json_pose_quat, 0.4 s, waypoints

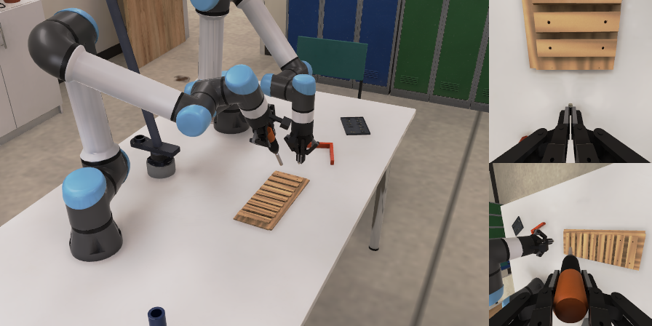R 435 -36 261, 3 54 -84, -1 -84 -54, 33. L 439 230 50, -1 0 -100, -100 2 1, 2. Camera 1014 -1300 1013, -40 76 -52, 89 45 -2
{"right": {"position": [0.435, -0.036, 0.261], "rotation": [0.280, -0.960, 0.009, -0.014], "gripper": 0.033}, "left": {"position": [0.439, 0.230, 0.050], "rotation": [0.000, 0.701, -0.714, -0.003], "gripper": 0.002}}

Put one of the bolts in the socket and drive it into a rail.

{"right": {"position": [0.435, -0.036, 0.262], "rotation": [0.277, -0.961, 0.014, -0.014], "gripper": 0.015}, "left": {"position": [0.439, 0.231, 0.031], "rotation": [0.001, 0.699, -0.715, -0.005], "gripper": 0.000}}
